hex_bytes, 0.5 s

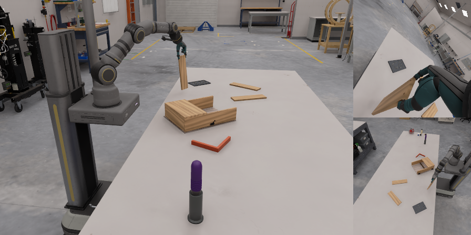R 32 355 1820, 4 100 -3, 65 0 76, 36, tips 13 7 105, 13 73 106, 5 38 53. Base. Camera 607, 0 40 92, 100 1 0

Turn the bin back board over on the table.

8017FF800800800800BD1800800800800800800800800800827BEB800
